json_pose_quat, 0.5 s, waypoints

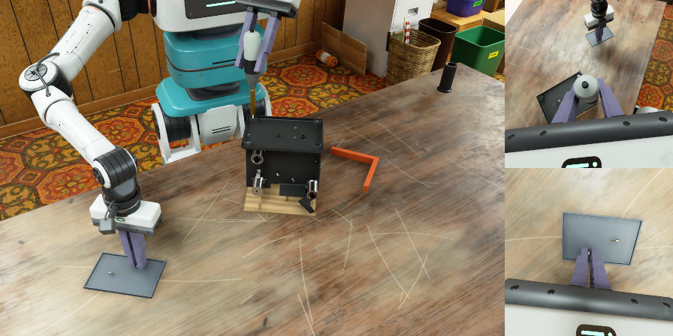R 544 -352 16, 0 0 -100, -57 -82 0, 6. L 378 -27 340, 36 -45 -82, -78 -63 0, 37. Base. Camera 1245 -359 798, -73 28 -63, 37 93 -1
{"right": {"position": [0.544, -0.352, 0.016], "rotation": [0.000, -0.955, 0.297, 0.001], "gripper": 0.006}, "left": {"position": [0.378, -0.027, 0.340], "rotation": [0.130, 0.859, -0.413, 0.274], "gripper": 0.037}, "base": [0.000, 0.000, 0.000]}

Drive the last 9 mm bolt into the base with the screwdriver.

{"right": {"gripper": 0.003}, "left": {"position": [0.377, -0.027, 0.336], "gripper": 0.027}}
